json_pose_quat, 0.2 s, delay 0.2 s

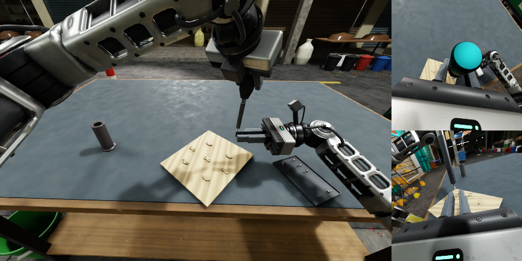R 461 -108 110, 0 100 -6, 100 0 0, 12. L 466 -99 264, 58 -41 -71, -57 -82 0, 35. Base. Camera 127 4 378, 79 4 -61, 5 -100 0
{"right": {"position": [0.461, -0.108, 0.110], "rotation": [0.484, -0.514, -0.517, -0.484], "gripper": 0.012}, "left": {"position": [0.466, -0.099, 0.264], "rotation": [0.116, 0.881, -0.278, 0.365], "gripper": 0.035}, "base": [0.000, 0.000, 0.000]}

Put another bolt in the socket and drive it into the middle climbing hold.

{"right": {"position": [0.458, -0.147, 0.112], "rotation": [0.445, -0.537, -0.556, -0.453], "gripper": 0.020}, "left": {"position": [0.462, -0.059, 0.222], "rotation": [0.117, 0.881, -0.277, 0.366], "gripper": 0.000}}
